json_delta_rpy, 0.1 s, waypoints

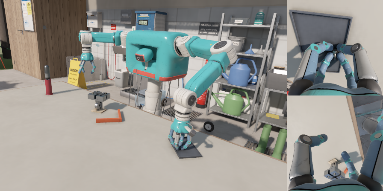R 396 -249 179, -1 1 -100, -51 86 1, 46, tips 0 -30 123, 96 0 109, 0 30 123, -96 0 109. L 412 559 15, 0 0 -100, 95 32 0, 16, tips 0 14 123, 15 0 123, 0 -15 123, -15 0 123. Base. Camera 1041 986 470, -66 -69 -31, -73 68 6

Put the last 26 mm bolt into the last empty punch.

{"right": {"position": {"x": 0.4, "y": 0.4, "z": -0.1}, "rotation": {"roll": -0.1, "pitch": 0.0, "yaw": -0.8}, "grip": 0.36, "thumb": {"thumb_x": 0.0, "thumb_y": 0.4, "thumb_z": -0.1}, "index": {"index_x": -0.9, "index_y": 0.0, "index_z": 0.7}, "middle": {"middle_x": 0.0, "middle_y": -0.2, "middle_z": -0.1}, "ring": {"ring_x": 0.5, "ring_y": 0.0, "ring_z": 0.3}}, "left": {"position": {"x": -0.4, "y": 0.4, "z": -2.9}, "rotation": {"roll": 0.0, "pitch": 0.1, "yaw": 0.0}, "grip": 0.06, "thumb": {"thumb_x": 0.0, "thumb_y": -4.5, "thumb_z": 0.6}, "index": {"index_x": -4.0, "index_y": 0.0, "index_z": 0.9}, "middle": {"middle_x": 0.0, "middle_y": 4.5, "middle_z": 0.6}, "ring": {"ring_x": 4.5, "ring_y": 0.0, "ring_z": 0.5}}, "base": {"forward": 0.1, "left": 0.1, "turn_left": -0.1}}
